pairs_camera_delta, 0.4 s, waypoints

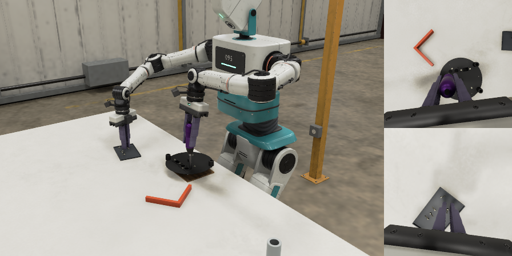R -313 83 1759, 2 93 38, 61 -31 73, 11. L -11 54 1445, -13 95 28, -56 -30 77, 33. Base. Camera 751, -2 -93 -38

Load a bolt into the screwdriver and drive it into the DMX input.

R: position x=+8 y=-9 z=-10 rotation rx=+0.0 ry=+0.0 rz=+0.1 grip=-3 | L: position x=+0 y=+4 z=+1 rotation rx=+0.1 ry=+0.0 rz=+0.1 grip=-10 | base forward=+0 left=+0 turn_left=+0.0
